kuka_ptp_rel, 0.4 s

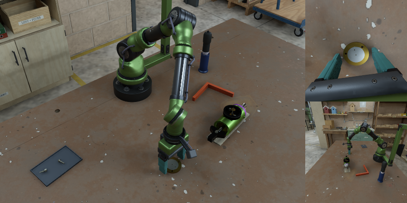R joints -12 47 -44 98 24 61 110, 419 -152 21, 0 0 -100, 6 -100 0, 78. Camera 884 -635 871, -58 49 -65, 65 76 0

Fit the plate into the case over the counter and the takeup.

PTP_REL {A1 0.36, A2 0.61, A3 0.37, A4 -0.13, A5 0.62, A6 -0.53, A7 -0.16}
